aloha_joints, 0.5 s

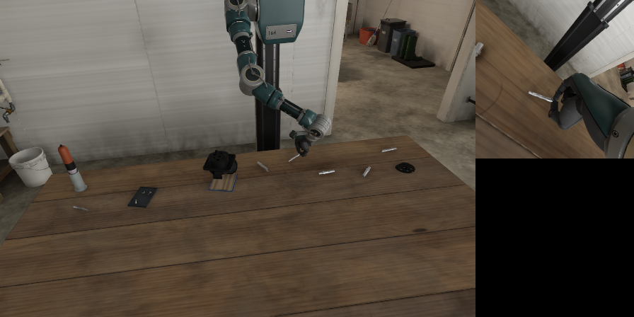R joints 48 0 -92 51 84 -90 -136, 373 57 24, 0 0 -100, -99 -16 0, 0, tips 18 39 106, 19 56 108, 7 44 70, -10 41 63, -22 40 56. Torso joints 856. Base. Camera 1440 -304 761, -83 6 -56, 11 99 -6
[0.846, 0.002, -1.604, 0.889, 1.465, -1.567, -2.379, 0.00, 0.018, 0.039, 0.106, 0.019, 0.056, 0.108, 0.007, 0.044, 0.070, -0.010, 0.041, 0.063, -0.022, 0.040, 0.056, 0.856, 0.000, 0.000, 0.000]

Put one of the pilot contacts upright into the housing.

[0.849, 0.170, -1.507, 1.130, 1.526, -1.530, -2.411, 0.00, 0.018, 0.043, 0.104, 0.020, 0.052, 0.106, 0.007, 0.044, 0.066, -0.010, 0.041, 0.058, -0.022, 0.041, 0.053, 0.856, 0.000, 0.000, 0.000]
